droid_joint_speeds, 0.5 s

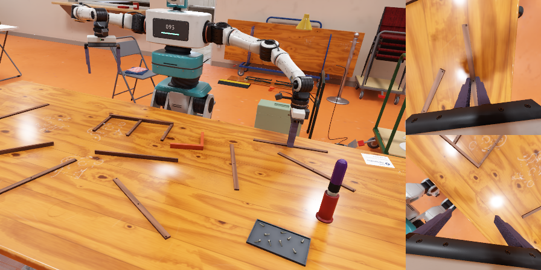R joints 104 61 -94 122 -80 93 21, 375 -250 178, -1 0 -100, 65 -76 0, 128. L joints 77 68 -97 35 -78 75 -117, 414 700 14, 0 1 -100, -99 -12 0, 15. Torso joints 312. Base. Camera 1592 690 570, -85 -28 -44, -34 94 7

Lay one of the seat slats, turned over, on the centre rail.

[-0.06, 0.08, 0.05, -0.01, 0.07, -0.15, 0.02, 0.10, 0.14, 0.08, 0.01, 0.13, -0.09, 0.11, 0.08, 1.00, 0.000, 0.000, 0.000, 0.000]
